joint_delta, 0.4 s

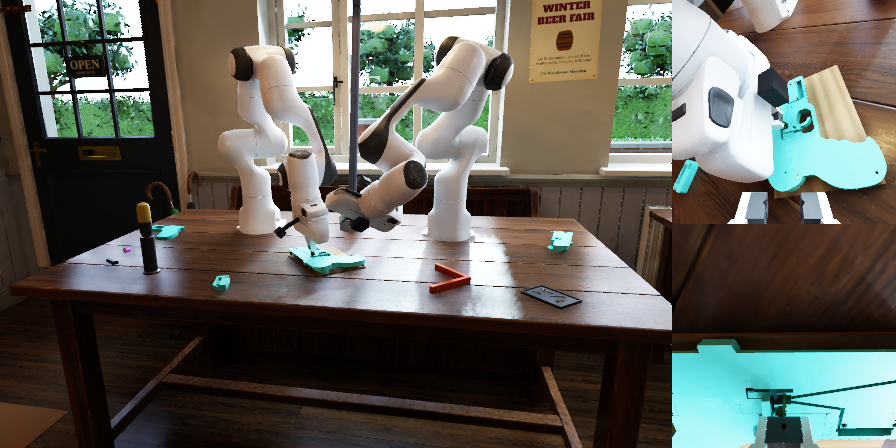R joints 34 20 6 142 9 18 84, 416 -50 55, -5 7 -100, -79 -61 0, 0. L joints -27 32 47 123 36 61 -167, 487 78 160, -52 -67 -54, -48 74 -46, 20. Camera 1712 312 474, -95 -21 -25, -21 98 -2

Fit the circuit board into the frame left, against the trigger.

R553501454502448494559500
